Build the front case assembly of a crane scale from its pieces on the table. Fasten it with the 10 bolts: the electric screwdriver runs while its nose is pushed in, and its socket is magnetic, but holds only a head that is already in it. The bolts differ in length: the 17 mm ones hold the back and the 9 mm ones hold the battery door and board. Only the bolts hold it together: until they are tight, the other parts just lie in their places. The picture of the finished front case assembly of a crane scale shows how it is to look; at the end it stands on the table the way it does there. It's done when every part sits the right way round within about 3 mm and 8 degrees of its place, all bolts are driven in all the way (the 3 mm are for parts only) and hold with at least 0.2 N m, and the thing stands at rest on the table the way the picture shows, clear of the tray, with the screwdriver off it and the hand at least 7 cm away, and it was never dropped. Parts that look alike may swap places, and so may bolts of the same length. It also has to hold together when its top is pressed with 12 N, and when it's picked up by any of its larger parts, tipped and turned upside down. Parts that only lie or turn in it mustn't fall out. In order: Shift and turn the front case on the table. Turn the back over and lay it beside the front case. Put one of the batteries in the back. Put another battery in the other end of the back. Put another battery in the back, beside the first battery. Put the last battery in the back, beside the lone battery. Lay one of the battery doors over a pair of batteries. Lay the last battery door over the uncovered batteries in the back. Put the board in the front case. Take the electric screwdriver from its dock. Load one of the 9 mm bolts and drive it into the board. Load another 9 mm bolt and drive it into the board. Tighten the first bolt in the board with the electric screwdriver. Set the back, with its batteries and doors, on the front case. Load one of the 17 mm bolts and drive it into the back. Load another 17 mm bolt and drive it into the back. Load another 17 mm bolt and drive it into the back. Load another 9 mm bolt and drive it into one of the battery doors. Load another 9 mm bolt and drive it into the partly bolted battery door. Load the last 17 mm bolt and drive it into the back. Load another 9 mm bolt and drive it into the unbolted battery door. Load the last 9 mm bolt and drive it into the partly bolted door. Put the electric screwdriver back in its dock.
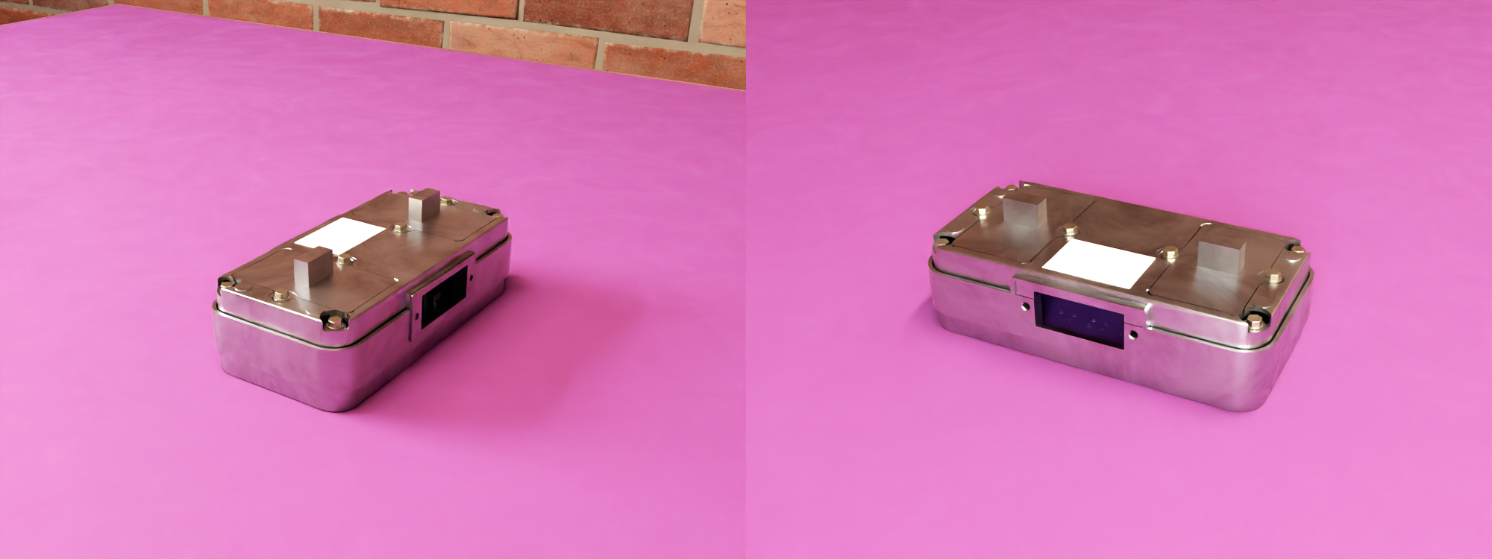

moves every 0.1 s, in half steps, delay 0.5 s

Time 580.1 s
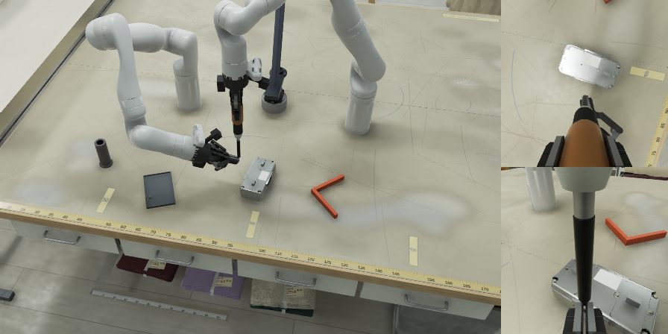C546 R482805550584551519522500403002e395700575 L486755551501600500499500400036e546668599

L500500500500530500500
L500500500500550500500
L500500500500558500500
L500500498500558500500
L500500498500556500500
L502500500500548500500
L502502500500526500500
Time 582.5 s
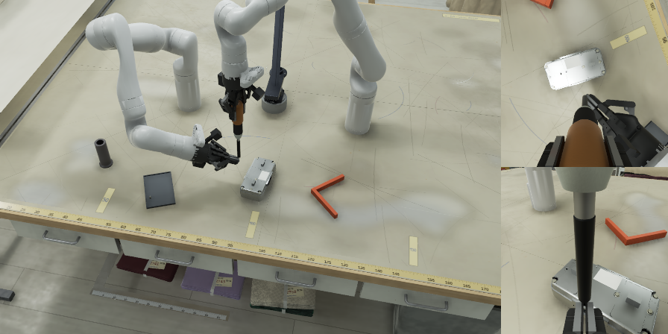C546 R482805550584551519522500403002e395700575 L486756551502600500439501421036e548668596

L500500500500556500500
L502500500500548500500
L500500500500526500500
L500500500500508500500
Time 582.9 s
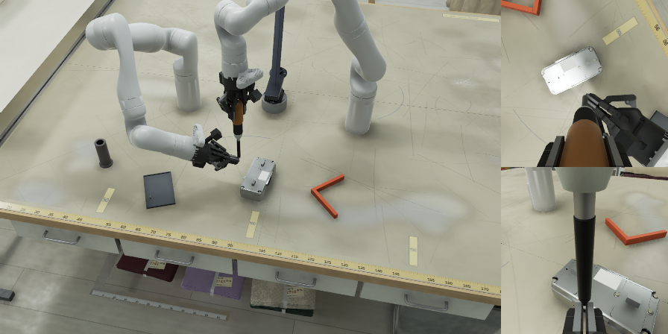C546 R482805550584551519522500403002e395700575 L486756550502600499424501435036e549668595

hold
L500500500
hold
hold
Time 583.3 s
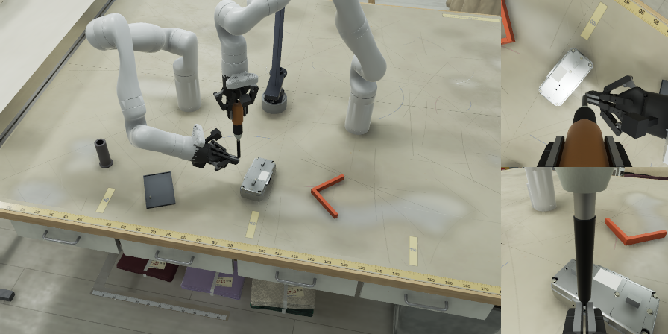C546 R482805550584551519522500403002e395700575 L486756550501600499405501470036e551667593

hold
hold
hold
hold
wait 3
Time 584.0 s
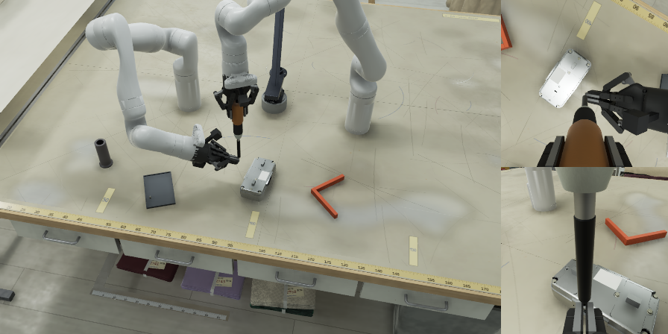C546 R482805550584551519522500403002e395700575 L486756550501600499404501473036e551667593

L500500500500516500500
L500498500500540500500
L500498498500554500500
L500500498498558500500
L500500498498558500500
L500500500500556500500
L498498500500540500500
hold
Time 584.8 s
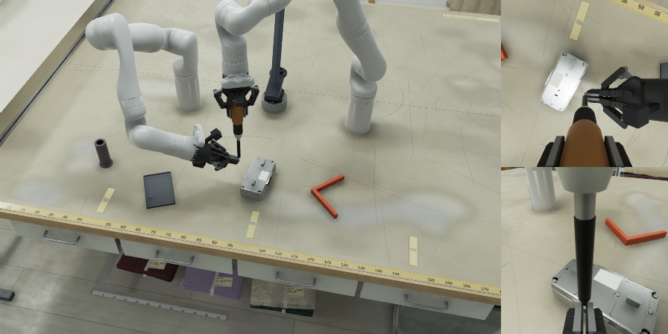C546 R482805550584551519522500403002e395700575 L486756550501600499400501492036e551667592

hold
hold
hold
hold
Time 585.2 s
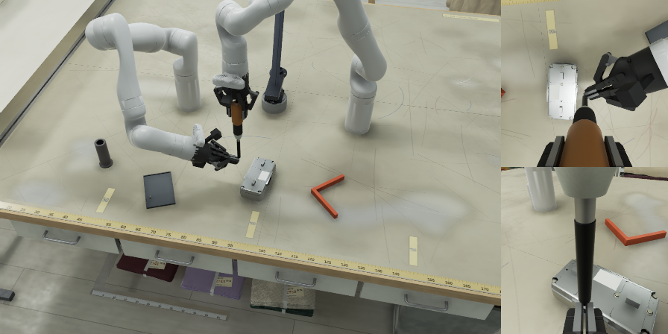C546 R482805550584551519522500403002e394700575 L486756550501600499406501533036e553667590

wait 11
R500502502500500500514
R500502502500500500506
hold
R500500500
hold
hold
L502498500
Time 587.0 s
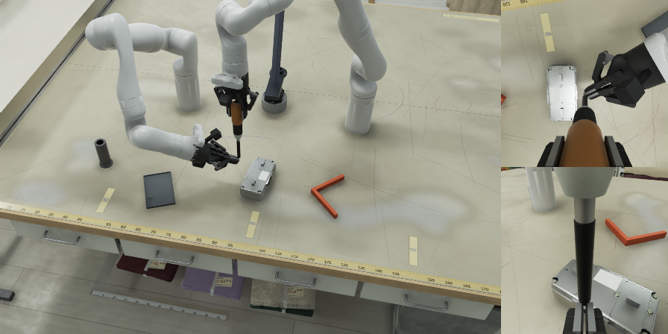C546 R482805550584550519522500403002e394700575 L486756550501600499407501536036e553667590

L504496501
R494500501498500500500 L508496500
R485502505497500503500 L511496502
R492504500488500511500 L517498502
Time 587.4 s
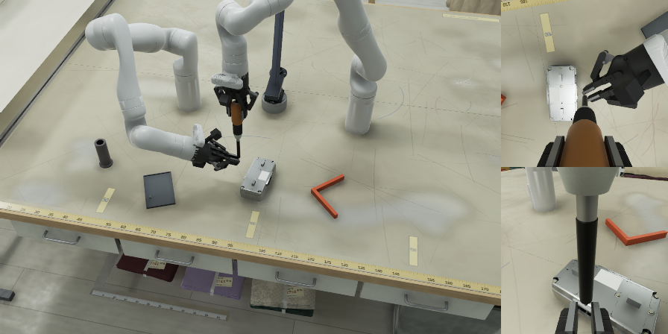C546 R482805550584550519522500403012e394701575 L486756550500600498407501536036e553667590

R513506487478498523500 L530498506
R545504474473496528500 L546506506
R572506464473496528500 L559520508
R584506461475496528500 L559532508
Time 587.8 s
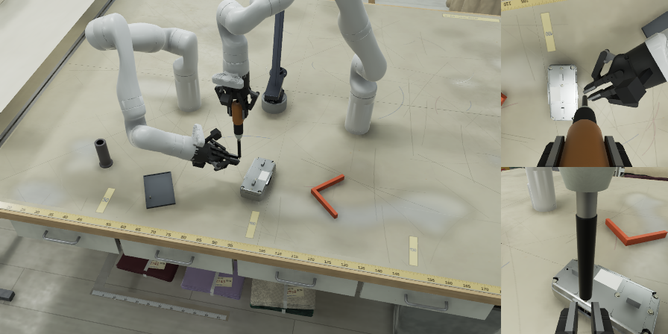C546 R482805550584551519522499403012e394700575 L487756550500600498407501536036e554667590

R581510466479496525500 L550538503
R558518477485498518500 L533534501
R537530492494500510500 L516532500500500500500
R518532498 L504522499
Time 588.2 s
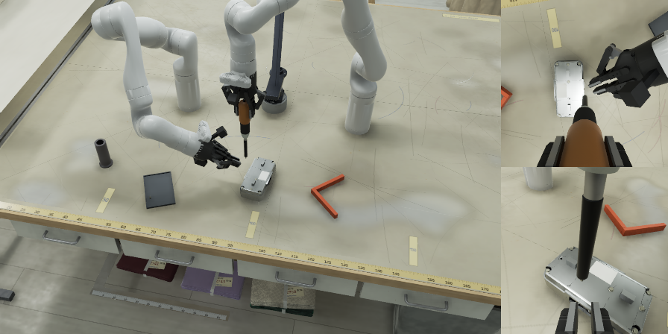C546 R485806547576563512524489404012e402692578 L493756551500600498407501536036e559664592

R509530502 L502518500
R504522501 L500512500
R500520500498500500500
R500518498
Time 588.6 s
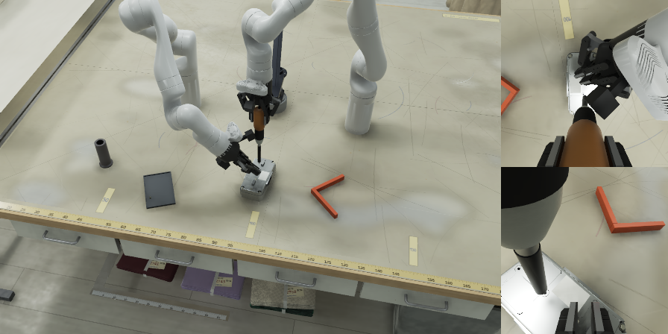C546 R501810541564577504530480407012e423687577 L504765552500600499407501536036e566661594

R500522498
L500498500
R498522498
hold
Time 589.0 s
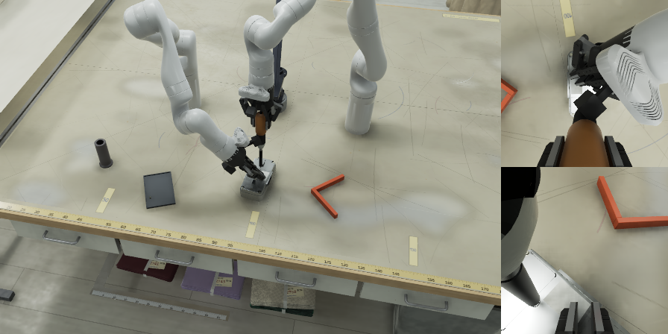C546 R503815541563577504530480407012e423690574 L504769552500600498407501536036e565661594

hold
hold
hold
hold
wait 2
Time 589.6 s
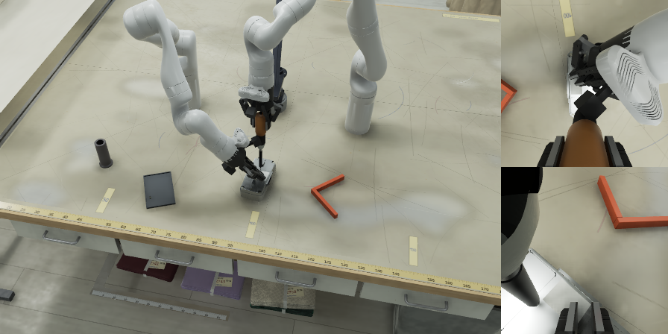C546 R503815541564577504530479407012e423690574 L504769552500600498407501537036e565661594

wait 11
L500502500
L500506502
L502508502
L500506500
L500506500
L500504500
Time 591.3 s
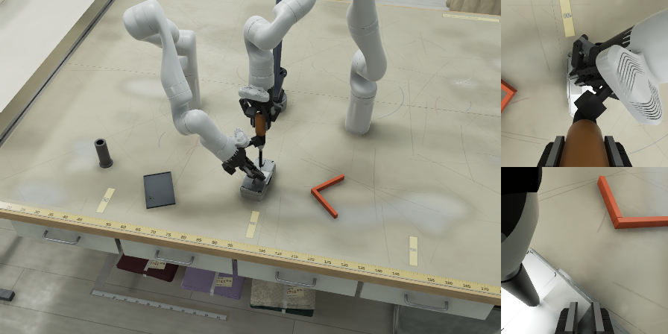C546 R503815541564577504530479407012e422690574 L504769552500600498407501537036e565661594

hold
hold
hold
hold
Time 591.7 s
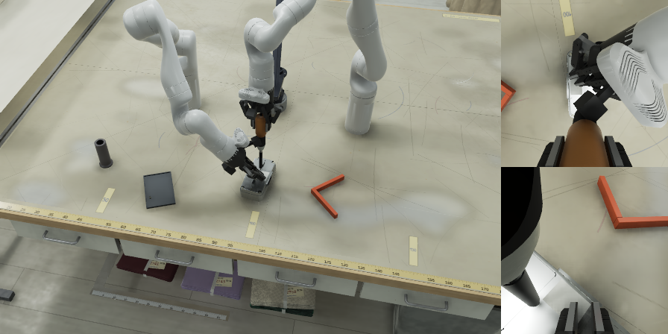C546 R503815541564577504530479407012e422690574 L504771552500600498407501537036e565662594

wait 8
L500502500
L500506500
L502508502
L502506502
L500510502
L500510502
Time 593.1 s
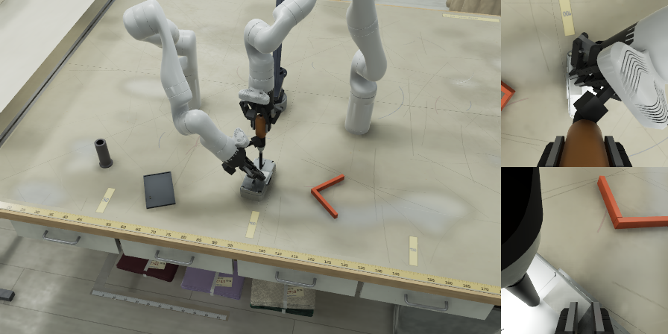C546 R503815541564577504530479407012e422690574 L504771552500600498407501537036e565662593

L502510502
hold
hold
hold
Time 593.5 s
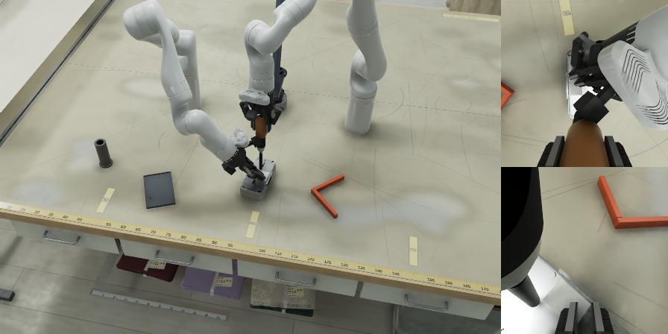C546 R503815541564577504530479407012e422690574 L504772552500600498407501537036e565662593

L502510502
hold
hold
L500510500
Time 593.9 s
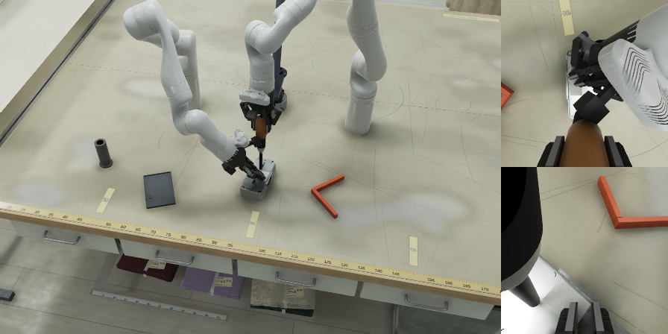C546 R503815541564577504530479407012e422690574 L504773553500600498407500537036e565662594

hold
hold
hold
hold
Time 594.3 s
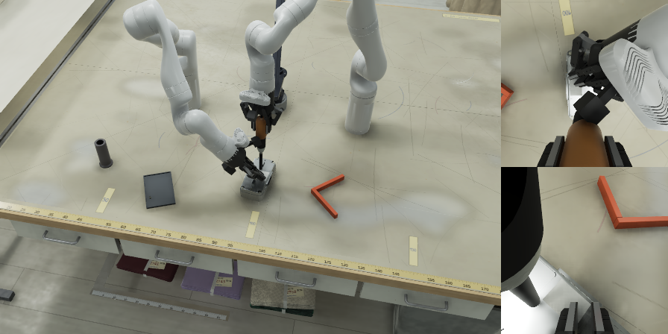C546 R503815541564577504530479407012e422690574 L504773553499600498407500537036e565662594

L502510502
hold
hold
hold
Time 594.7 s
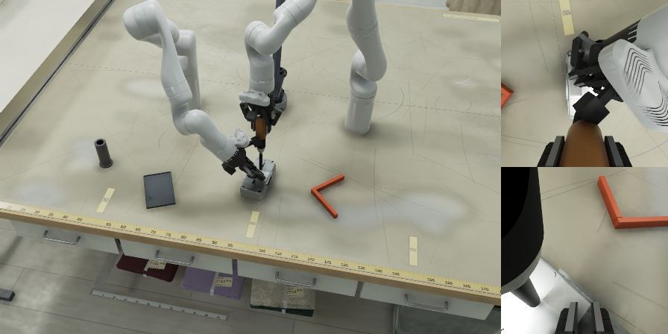C546 R503815541564577504530479407012e422690574 L504773553500600498407501536036e565662593

hold
L502510502
hold
hold
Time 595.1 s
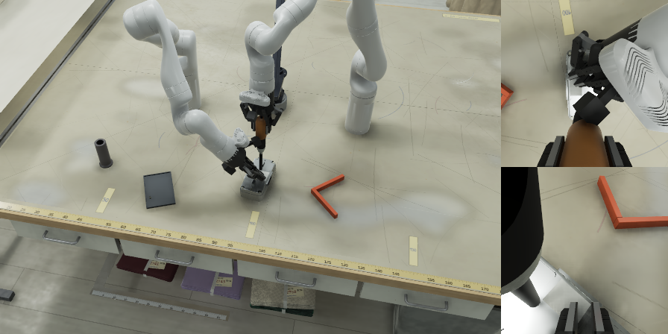C546 R503815541564577504530479407012e422690574 L504773553500600498407500537036e565662593

L502510502
hold
hold
hold
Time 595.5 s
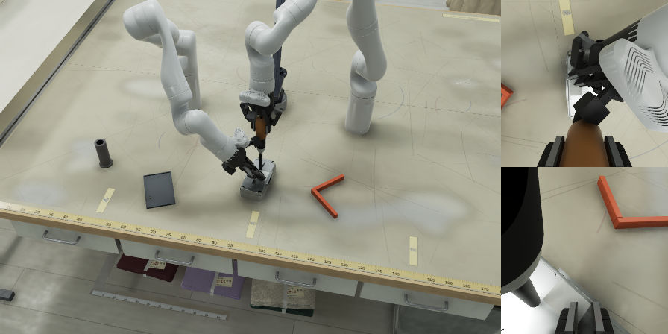C546 R503815541564577504530479407012e422690574 L504773553500600498407500537036e565662593

hold
hold
L502510502
hold
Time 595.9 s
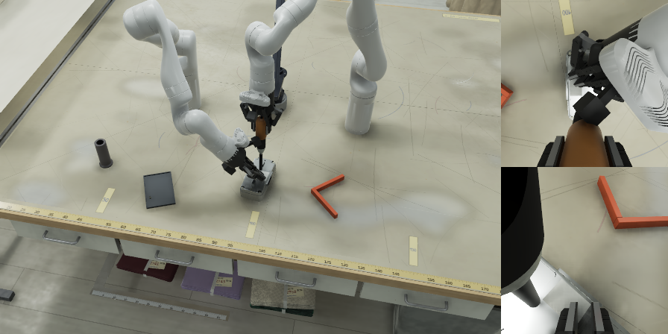C546 R503815541564577504530479407012e422690574 L504774553500600498407500537036e565662593

hold
hold
hold
hold
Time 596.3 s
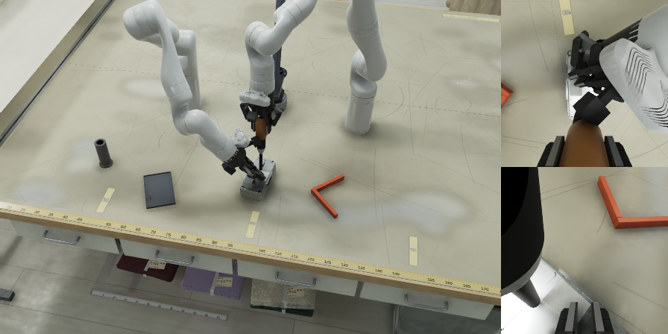C546 R503815541564577504530479407012e422690574 L504774553500600498407500536036e565662593

hold
hold
hold
hold
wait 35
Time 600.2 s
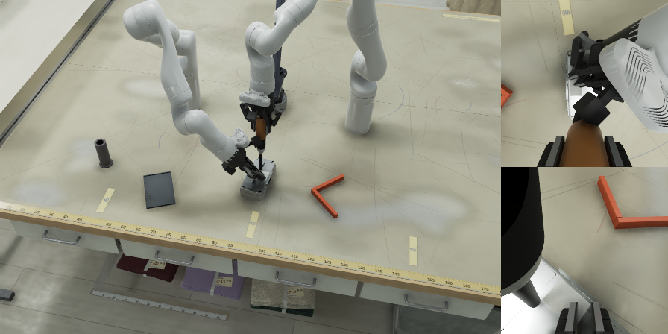C546 R503815541564577504530479407012e422690574 L504774553500600498407500536036e565662593

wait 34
L500506500
L500498500
L500490498
L500482500
L500468500
L498456500
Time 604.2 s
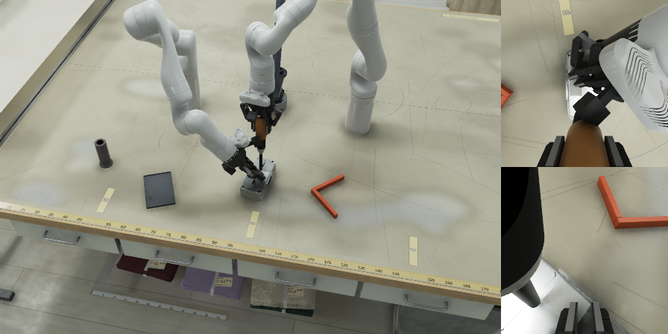C546 R503815541564577504530479407012e422690574 L504774553500600498407500536036e565662593

R498516498 L500460500
R498508500 L500466500
R496490499 L500480500
R491468498e492480520 L500490500
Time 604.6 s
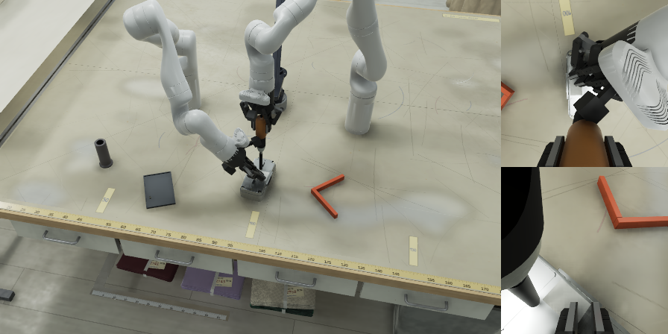C546 R503815541564577504530479407012e422690574 L504770552500600498407500536036e566661594

R475450497500506502500
R451444499505518505500
R425452502512532510496
R411462507515544513500
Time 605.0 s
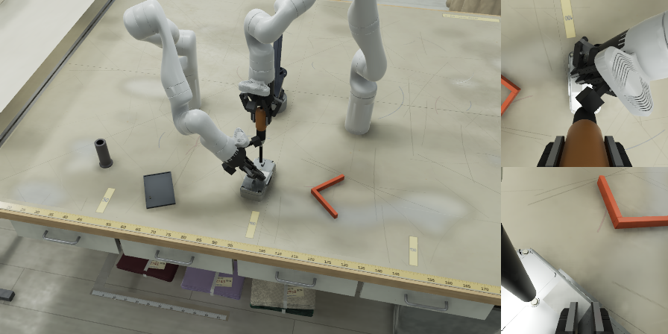C546 R503815541563577504530480407012e423690574 L504763552500600498407501537036e567661595

R402472509518550517500
R400476510518550517505
R402480509518550517500
R406484508518548517500
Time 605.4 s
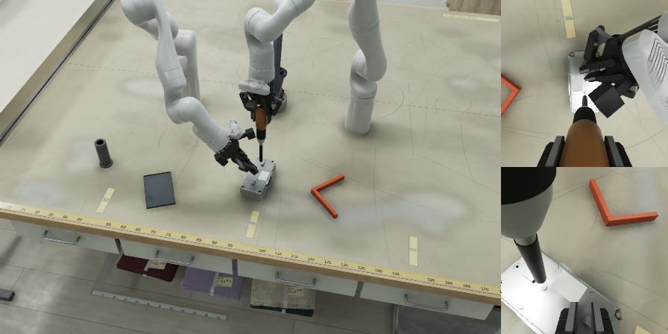C546 R493804541560580499518484403012e421679585 L504763552500600498407501537036e567661595

R407488504518546517500
R408494502518546517500
R409502497518546517500
R412508491518546517500
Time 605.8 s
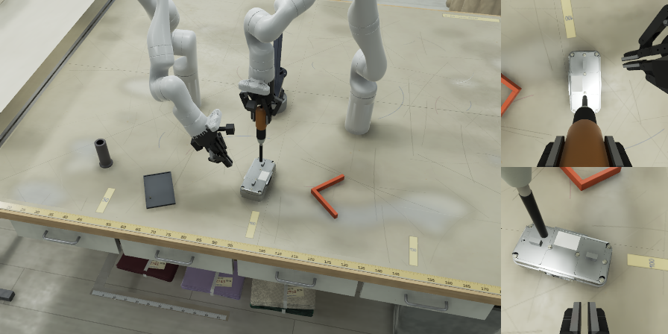C546 R475799542550586489487495401006e423670597 L504763552500600498407501537036e567661595

R413516484518546517500
R414524480518548517500
R416532480518548519500
R413536476518550519500
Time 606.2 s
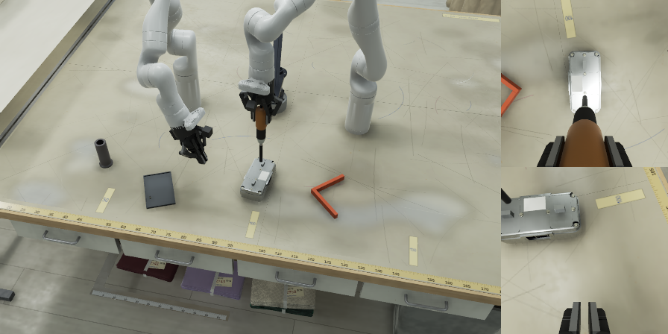C546 R455797543535592485453504412007e428665607 L504763552500600498407501537036e567661595

R411540476518550519500
R410542475518548517500
R425544475516540515500
R442550480511530512500
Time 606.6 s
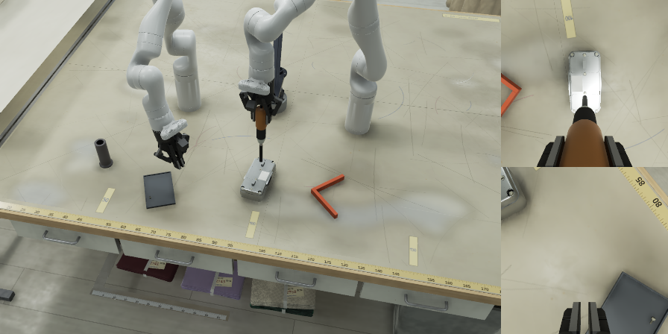C546 R436800539520597488424507435007e432666604 L504763552500600498407501537036e567661595

R466546487508518507500
R485538495
R496522499
hold
